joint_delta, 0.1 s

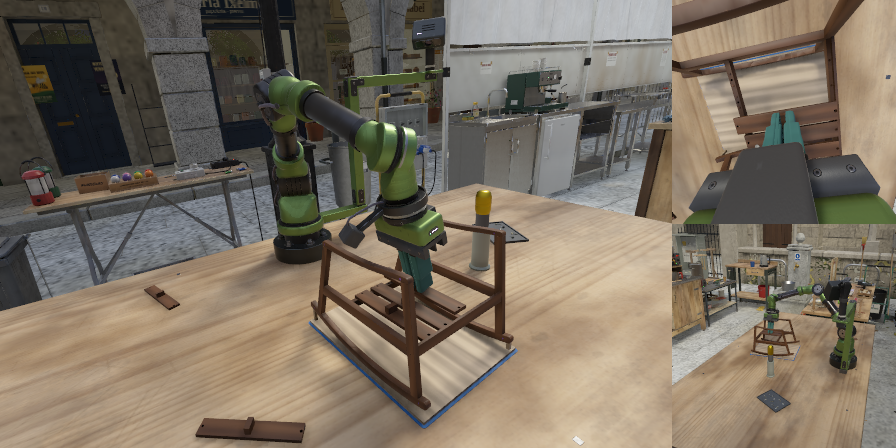R joints 26 43 34 74 -33 84 -117, 501 2 135, -3 24 -97, 99 11 0, 7. Camera 871 -317 416, -84 41 -35, 47 88 -9

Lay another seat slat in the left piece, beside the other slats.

R500501500502501496501493
